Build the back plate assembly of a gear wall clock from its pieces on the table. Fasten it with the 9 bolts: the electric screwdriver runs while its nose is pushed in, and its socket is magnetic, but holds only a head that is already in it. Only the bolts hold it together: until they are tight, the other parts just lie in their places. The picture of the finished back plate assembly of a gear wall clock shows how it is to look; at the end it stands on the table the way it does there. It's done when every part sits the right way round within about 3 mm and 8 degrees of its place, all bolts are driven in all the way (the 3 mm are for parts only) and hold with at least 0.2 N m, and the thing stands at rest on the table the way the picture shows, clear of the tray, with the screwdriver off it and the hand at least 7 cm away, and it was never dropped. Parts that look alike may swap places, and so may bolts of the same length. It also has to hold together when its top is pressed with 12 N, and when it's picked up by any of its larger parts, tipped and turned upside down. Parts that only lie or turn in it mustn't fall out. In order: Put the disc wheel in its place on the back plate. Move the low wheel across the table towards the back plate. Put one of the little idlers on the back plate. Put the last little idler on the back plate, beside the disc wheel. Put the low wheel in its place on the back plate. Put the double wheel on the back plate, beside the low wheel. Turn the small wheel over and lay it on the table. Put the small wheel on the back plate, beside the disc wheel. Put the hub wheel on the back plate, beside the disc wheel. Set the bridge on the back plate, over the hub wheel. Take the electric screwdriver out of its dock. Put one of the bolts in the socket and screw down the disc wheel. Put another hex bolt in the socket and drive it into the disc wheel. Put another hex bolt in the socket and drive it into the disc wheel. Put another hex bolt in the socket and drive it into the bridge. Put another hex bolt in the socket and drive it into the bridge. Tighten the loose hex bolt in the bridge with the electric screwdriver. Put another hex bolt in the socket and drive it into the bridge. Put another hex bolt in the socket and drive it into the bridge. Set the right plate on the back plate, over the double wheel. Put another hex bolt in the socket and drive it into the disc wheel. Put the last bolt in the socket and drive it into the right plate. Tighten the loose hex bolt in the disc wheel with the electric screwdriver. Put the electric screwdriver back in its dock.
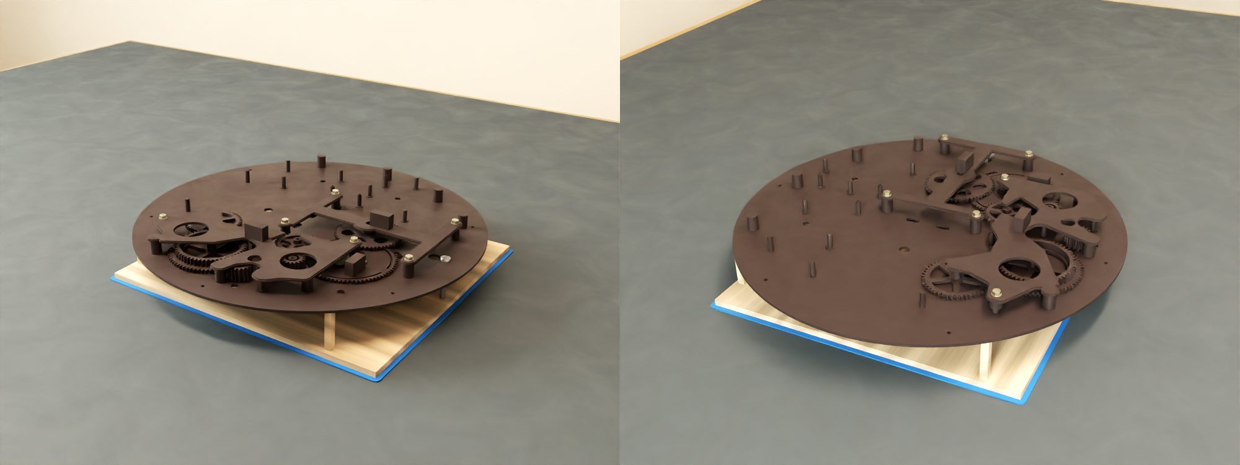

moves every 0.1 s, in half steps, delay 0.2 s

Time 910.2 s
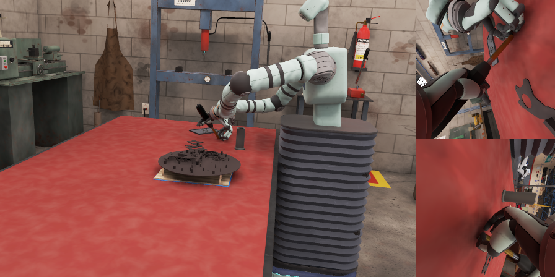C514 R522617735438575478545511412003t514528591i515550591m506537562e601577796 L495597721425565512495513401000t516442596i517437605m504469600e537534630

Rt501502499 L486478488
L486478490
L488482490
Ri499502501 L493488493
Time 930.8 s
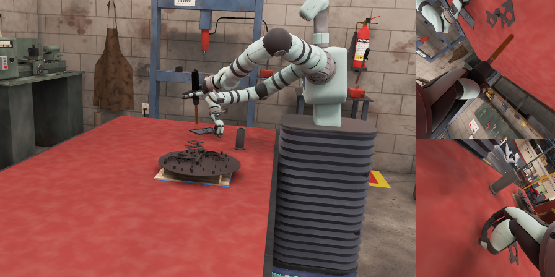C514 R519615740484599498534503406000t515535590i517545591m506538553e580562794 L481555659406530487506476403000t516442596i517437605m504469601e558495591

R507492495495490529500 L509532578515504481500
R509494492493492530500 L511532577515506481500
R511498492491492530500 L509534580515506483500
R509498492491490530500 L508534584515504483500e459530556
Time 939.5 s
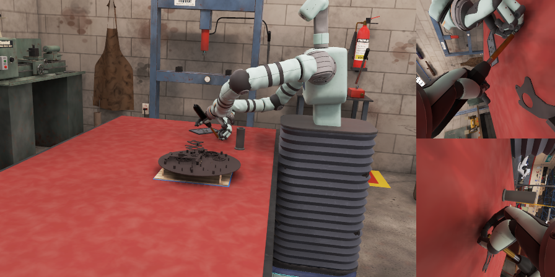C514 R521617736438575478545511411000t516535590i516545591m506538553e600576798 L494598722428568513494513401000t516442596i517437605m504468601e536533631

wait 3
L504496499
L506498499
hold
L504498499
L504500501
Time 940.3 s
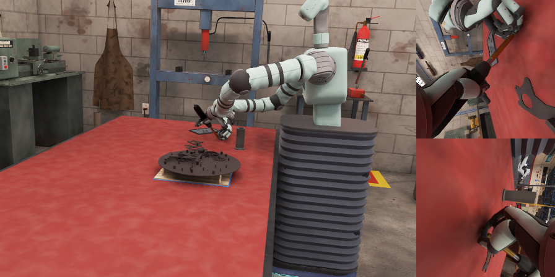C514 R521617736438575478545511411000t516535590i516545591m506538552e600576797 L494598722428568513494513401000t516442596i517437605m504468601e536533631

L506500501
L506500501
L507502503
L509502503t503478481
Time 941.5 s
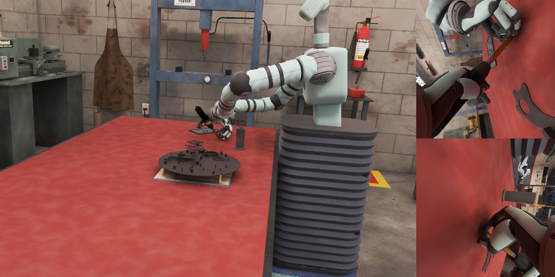C514 R521617736438575478545511411000t516535589i516545591m506538552e600576798 L496600723429569514494514401000t515442596i517437605m504469600e537535632

L507500503
hold
L507500503
hold
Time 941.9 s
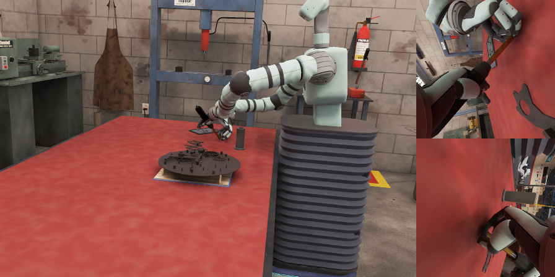C514 R521617736438575478545511411000t516535589i516545591m506538552e600576798 L497600724429569514494513401000t515442596i517437605m504469600e537535632

hold
hold
hold
hold
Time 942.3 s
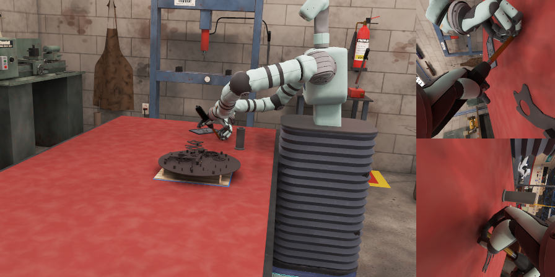C514 R521617736438575478545511411000t516535589i516545591m506538552e600576798 L497600724429569514494513401000t515442596i517437605m504469600e537535632

hold
hold
Rt500507496i501493496 L506500501
Rt500501499i500499499 L504498499
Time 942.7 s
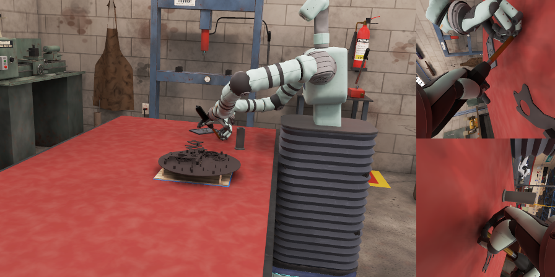C514 R521617736438575478545511411000t516535589i516545591m506538552e600576798 L497600724429569514494513401000t515442596i517437605m504469600e537535632

Rt500499500i500501500
Rt500498500i500502500 L504498499
Rt500497501i500502501 L504498499
Ri500503501 L504498499
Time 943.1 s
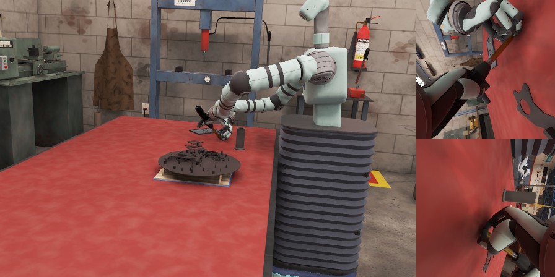C514 R521618736438575478545511411000t516534589i516546590m506538552e600576798 L496600723429569514494513401000t515442596i517437605m504469600e537535632

Ri499503501 L502496498
Rt499499500 L495488495
Ri499502501 L490480491
L488476490m501505498
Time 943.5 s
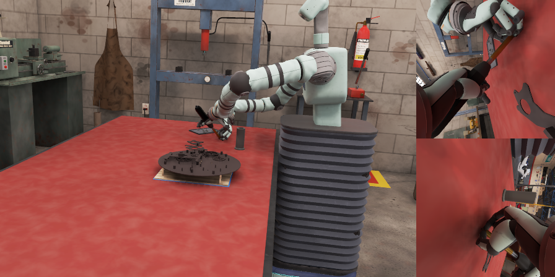C514 R521618736438575478545511411000t516531590i515548590m506538552e600576797 L496599723429569514494513401000t515442596i517437605m504469600e536534632

L486476488
Rt500501500 L484478487
L486480486m501506496
L488480488m501507495
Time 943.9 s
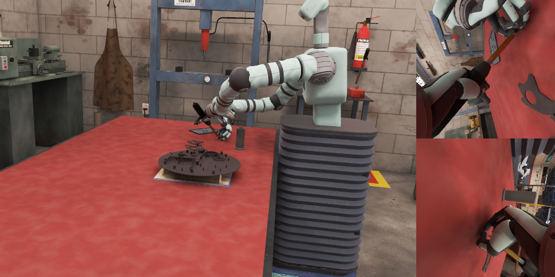C514 R521617736438575478545511411000t516531590i515549591m506538552e600576797 L492595721428569513494513401000t515442596i517437605m504468602e536530630

L492484489
Lm501506496
L502494498m501505497
hold
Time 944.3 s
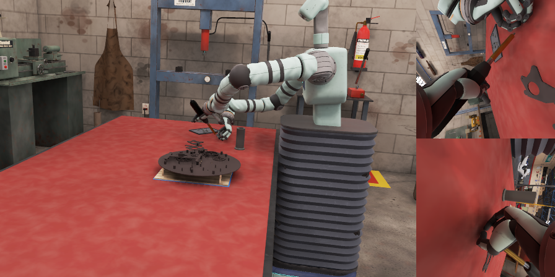C514 R521617736438575478545511411000t516532589i515549591m506538552e600576797 L490593719428569513494513401000t515442596i517437605m504469601e536528628

L502496500
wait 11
Ri500500501
hold
hold
hold
Ri500501500
hold
hold
hold
hold
hold
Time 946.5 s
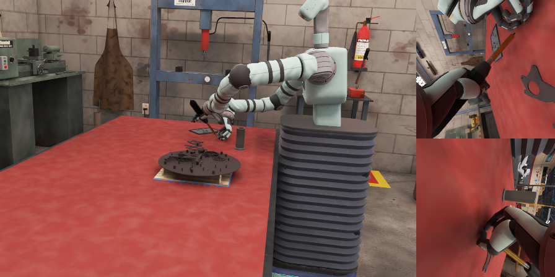C514 R521617736438575478545511411000t516532590i516548590m506538552e600576797 L490593719428568513494513401000t516442596i517437605m504469601e536528628

hold
hold
hold
hold
hold
hold
Lt504478481
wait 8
Ri501500500
hold
Ri500500499
Ri499500500
hold
hold
hold
R502498500
Ri500500501 L499490494
L494480487
R502486500500502498500t500499500i500501501 L492470477498500500500t503478481
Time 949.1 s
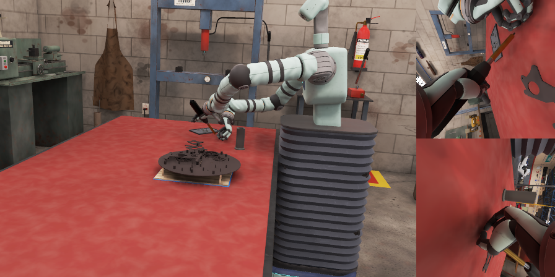C514 R521618736438575478545511411000t516532590i515548590m506538552e600576797 L489592718428568513494513401000t516442596i517437605m504469601e536527628

R500468500499506494500i500502501 L489462461494498503500e499456480
R493454509498514488500t500498500i500502500m500499503 L491454447493496507500
R488450526499524480500t499498501m500499506 L493446432490494512500
R481458546497532472500t499498501m500499507 L493446422488492512500e515440457
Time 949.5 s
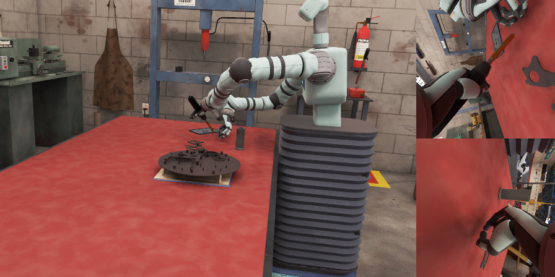C514 R520612737441578481540508409000t516531590i515550591m506537553e598574800 L487585710426567510495510401000t516442596i517437605m504469601e536519622

R473478567497538468500 L490450418486490512500
R467492581496540466500t500498500m499500504 L488454417486490514500
R467498585496540466500t500499500 L488464415486492514500
R469496584496538466500m500500502 L489474411484492515500
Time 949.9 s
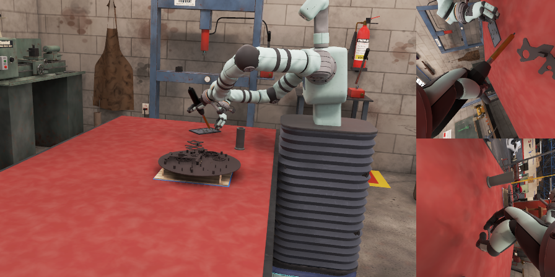C514 R515607751457590493515499401002t515529590i515550591m506536560e594566805 L484574692419559499501500400000t516442596i517437605m504469601e541508611

R469492582497538468500 L491482408486490512500e529478457
R468490578499536470500 L493482410486490512500
R473490569499532472500 L498482413486492514500
R479500558498528476500 L502484415486492514500
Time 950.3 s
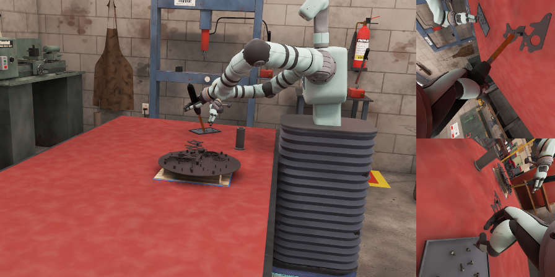C514 R508607770481598500485497401003t515528590i515551591m505536562e588558807 L482570672414549488508490401000t516442596i517437605m504469601e548503600

R483514545499524480500 L500482413486490514500
R489522530500520486500 L496484415486490514500e533492466
R494526515500514490500 L496488417486492514500
R499522506501508494500 L495490422486492514500
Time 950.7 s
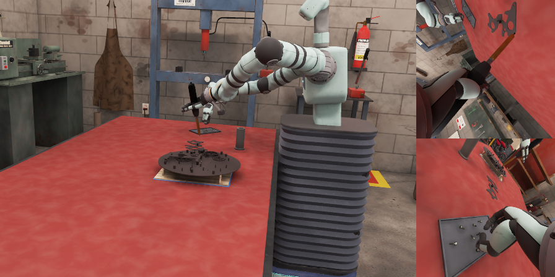C514 R504610780497600500466499406003t515528590i515551591m506536562e582555805 L481567653410537478515481403000t516442596i517437605m504469601e557501590

L494490426486490512500
L494492430488492512500
L497492436490494512500e520500485
Re495502495 L496496440491494510500
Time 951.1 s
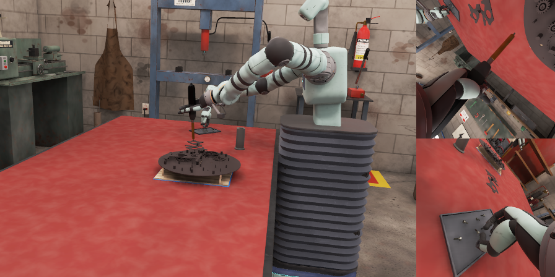C514 R504613781500600500463500407003t515528590i515551591m506536562e581555803 L479565636408525470523473407000t516442596i517437605m504469601e564502584

L493502444495496505500
R502500500 L495514458
L495522472498498500500
L500526486
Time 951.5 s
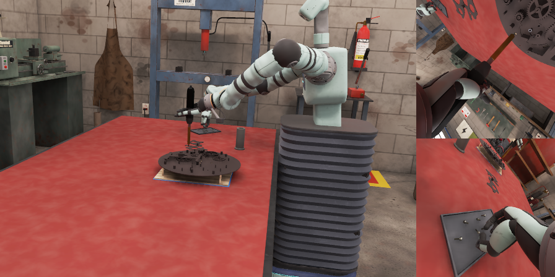C514 R504613781500600500463500407003t515528590i515551591m506536562e581556803 L477567624408519467527470408000t516442596i517437605m504469601e568503581

L501522496
L504512499502500500500
L504504501
hold
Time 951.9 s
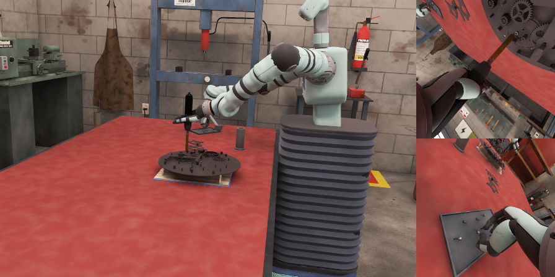C514 R504613781500600500463500407003t515528590i515551591m506536562e581556803 L477572621408518466528470409000t516442596i517437605m504469601e566506581

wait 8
Lm500504498
hold
hold
Lm501505497
hold
hold
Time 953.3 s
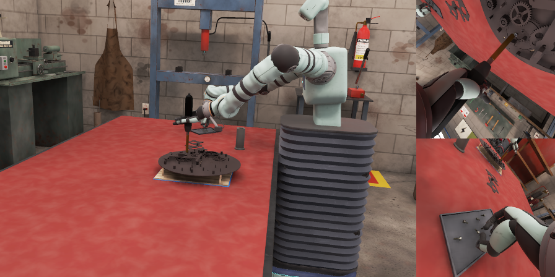C514 R504613781500600500463500407003t515528590i515551591m506536562e581556803 L477573622408519466528470409000t516442596i517437605m504468601e566507581

hold
Lm501506496
hold
Lm501506497
Lm501505497
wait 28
Lm500505498
hold
hold
Lm501506496
hold
L498496500
L490496502e486500511
L492498501
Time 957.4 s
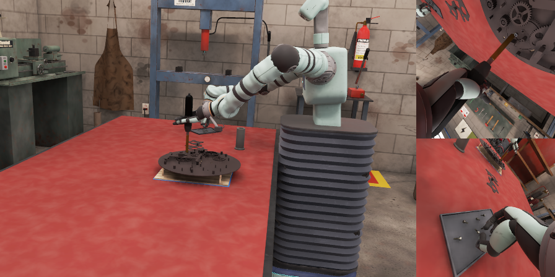C514 R504613781500600500463500407003t515528590i515551591m506536562e581556803 L476573621408519466528470409000t516442596i517437605m504468601e566507581

L498498502
hold
L500496502
L500498502
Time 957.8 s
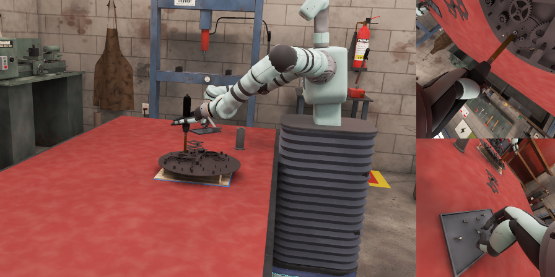C514 R504613781500600500463500407003t515528590i515551591m506536562e581555802 L475573622408519466528470409000t516442596i517437605m504468601e565507582

L502498502
L504498501
hold
L502498502
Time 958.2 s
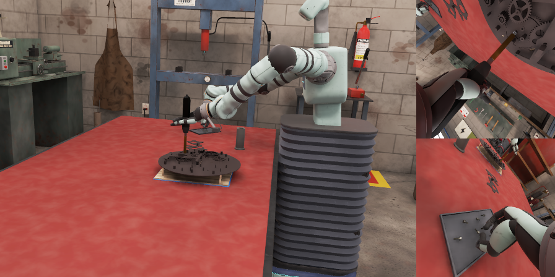C514 R504613781500600500463500407003t515528590i515551591m506536562e581555802 L475574622408519466528470409000t516442596i517437605m504468601e564507583

L502500500
hold
hold
hold
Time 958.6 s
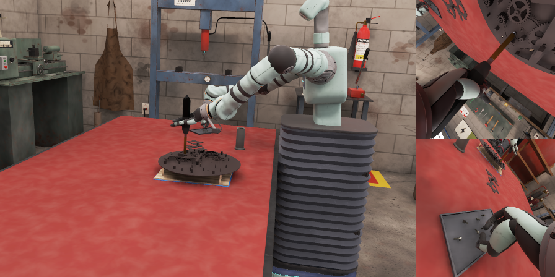C514 R504613781500600500463500407003t515528590i515551591m506536562e581555802 L475575622408519466528470409000t516442596i517437605m504468601e564508583

hold
hold
hold
hold
hold
hold
hold
hold
hold
Lm501506496
hold
hold
hold
Lm501505497
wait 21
L502500502
L502504500
L502506500
L502506502t504478481
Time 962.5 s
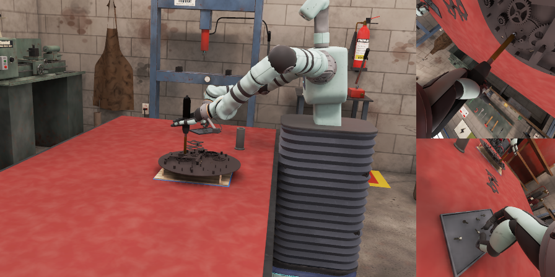C514 R504613781500600500463500407003t515528590i515551591m506536562e581555802 L475575622408519466528471409000t515442596i517437605m504469600e564508583

hold
hold
L500502500
L498502500
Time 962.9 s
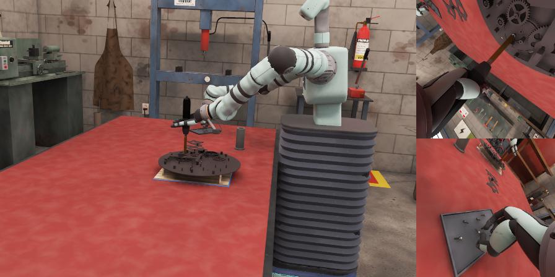C514 R504613781500600500463500407003t515528590i515551591m506536562e581555802 L475576622408519466527471408000t515442596i517437605m504469600e564508583

L498502500
L500502498
L503502495
Lm501505498
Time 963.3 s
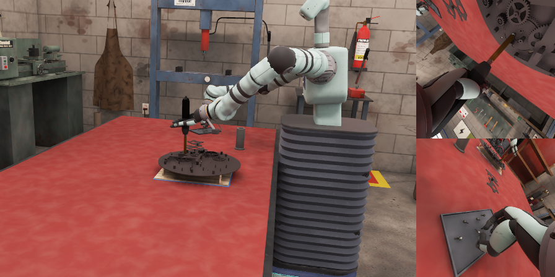C514 R504613781500600500463500407003t515528590i515551591m506536562e581555802 L474576622408520466527471408000t515442596i517437605m504469600e564508583

L506502499
L506502499
L506500499m501506496
L505500503
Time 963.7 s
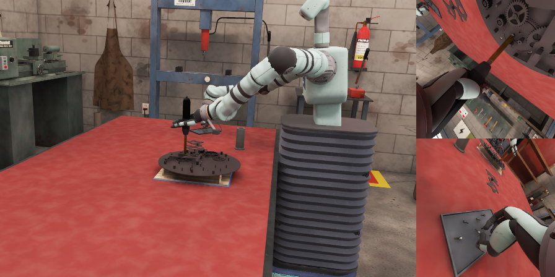C514 R504613781500600500463500407003t515528590i515551591m506536562e581555802 L475576621408520466527471408000t515442596i517437605m504468602e564508583

L505502503
L503502504
L501502504
L501502504
